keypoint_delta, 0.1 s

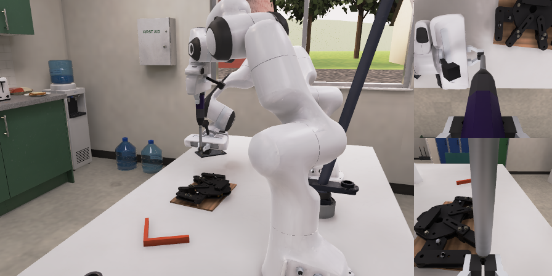R -27 421 1359, -33 17 -93, -94 0 34, 3. L -32 205 1349, -2 100 1, -34 1 -94, 34. Camera 545, 0 26 96, 100 1 0

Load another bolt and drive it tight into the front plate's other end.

R500499500495498501504498498 L500505500503500508497500490
